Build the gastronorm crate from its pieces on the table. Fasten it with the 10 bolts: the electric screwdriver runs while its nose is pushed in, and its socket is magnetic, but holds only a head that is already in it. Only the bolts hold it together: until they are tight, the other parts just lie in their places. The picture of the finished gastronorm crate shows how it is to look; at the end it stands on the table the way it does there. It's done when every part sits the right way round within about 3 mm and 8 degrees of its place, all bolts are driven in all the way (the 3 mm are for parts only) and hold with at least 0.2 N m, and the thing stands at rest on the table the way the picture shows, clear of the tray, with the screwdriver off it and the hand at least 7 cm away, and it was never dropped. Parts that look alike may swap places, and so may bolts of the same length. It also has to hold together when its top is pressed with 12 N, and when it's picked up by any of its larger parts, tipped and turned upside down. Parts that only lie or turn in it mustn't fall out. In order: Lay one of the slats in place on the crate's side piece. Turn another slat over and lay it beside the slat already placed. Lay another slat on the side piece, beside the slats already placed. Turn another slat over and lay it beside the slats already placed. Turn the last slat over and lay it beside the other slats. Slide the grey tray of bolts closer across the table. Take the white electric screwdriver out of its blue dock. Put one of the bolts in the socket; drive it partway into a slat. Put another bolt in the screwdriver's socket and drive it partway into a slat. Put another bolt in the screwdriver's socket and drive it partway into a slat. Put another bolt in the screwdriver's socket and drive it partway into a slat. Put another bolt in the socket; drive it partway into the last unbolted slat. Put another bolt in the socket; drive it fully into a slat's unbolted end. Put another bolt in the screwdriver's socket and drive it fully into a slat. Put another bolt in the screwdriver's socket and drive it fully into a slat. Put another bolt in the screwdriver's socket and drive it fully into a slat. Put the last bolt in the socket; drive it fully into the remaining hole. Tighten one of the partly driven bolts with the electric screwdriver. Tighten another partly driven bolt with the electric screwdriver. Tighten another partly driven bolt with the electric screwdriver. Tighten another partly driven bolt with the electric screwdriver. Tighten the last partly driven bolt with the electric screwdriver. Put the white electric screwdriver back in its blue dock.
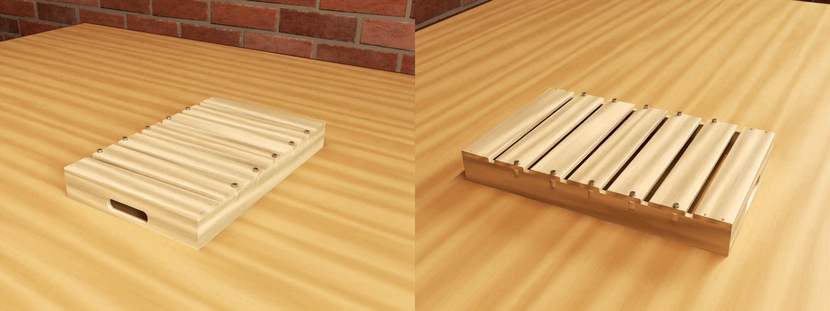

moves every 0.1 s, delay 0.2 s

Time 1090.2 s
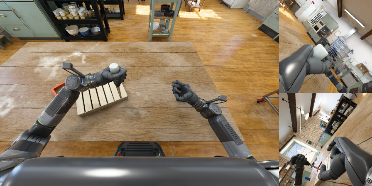C558 R543598317402479495494500600030t516516607i516578607m506544574r490540566l479539559e607610219 L483572312587492451452513413000t535437603i520463569m505465569r491469564l478470562e390607252 E500553

L497511501
L500507500l500489485
L500505500
L500503500
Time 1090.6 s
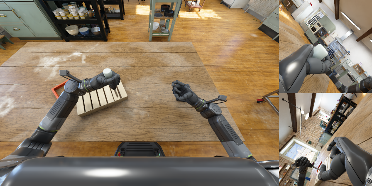C558 R543598317402479495494500600030t516516607i516578607m506544574r490540566l479539559e607610219 L479577312586490450451515414000t535437603i520463569m505465569r491469564l478470562e392609249 E500553

Lm500489490
hold
hold
hold
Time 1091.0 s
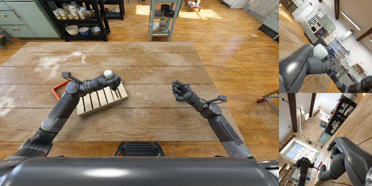C558 R543598317402479495494500600030t516516607i516578607m506544574r490540566l479539559e607610219 L479578312586489449451515414000t535437603i520463569m506465568r491469564l479470562e393610249 E500553

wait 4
Li502491487
Lm500488491
L500500500l500489486
hold
L500502501i501491487
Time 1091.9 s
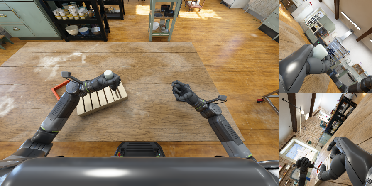C558 R543598317402478495494500600030t516516607i516578607m506544574r490540566l479539559e607610219 L479578312586490449451515414000t535437603i520463569m506465569r491469564l479470562e393610249 E500553

L501503501
L501504500
L500503499
L500503500l499489485
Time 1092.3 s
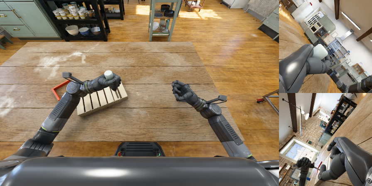C558 R543598317402479495494500600030t516516607i516578607m506544574r490540566l479539559e607610219 L480580312586489449451515414000t535437603i520463569m506465569r491469564l479470562e393610248 E500553

L500502501
L500502501
Li500491487
L500500500
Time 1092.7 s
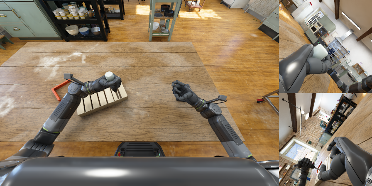C558 R543598317402479495494500600030t516516607i516578607m506544574r490540566l479539559e607610219 L480581312586489449451515414000t535437603i520463569m506465569r491469564l478470562e394611248 E500553

hold
hold
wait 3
L500500501
hold
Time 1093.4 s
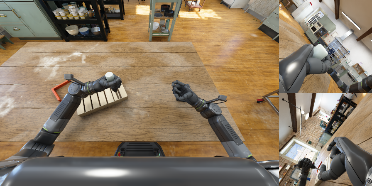C558 R543598317402479495494500600030t516516607i516578607m506544574r490540566l479539559e607610219 L480582312586490449451515414000t535437603i520463569m506465569r491469564l478470562e394611248 E500553

L501500501
L502500501
L502500501
hold
